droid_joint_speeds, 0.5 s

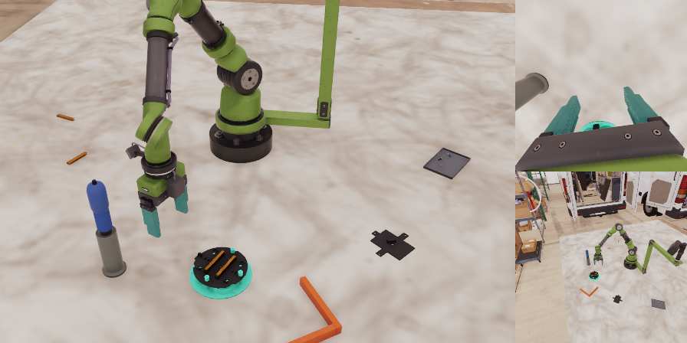R joints 45 31 37 112 -37 52 -74, 377 -94 54, 1 2 -100, -91 41 0, 80. Camera 1184 208 787, -80 -11 -59, -13 99 0

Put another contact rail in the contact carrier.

[0.32, -0.20, -0.37, 0.22, 0.45, -0.19, -0.82, 0.15]
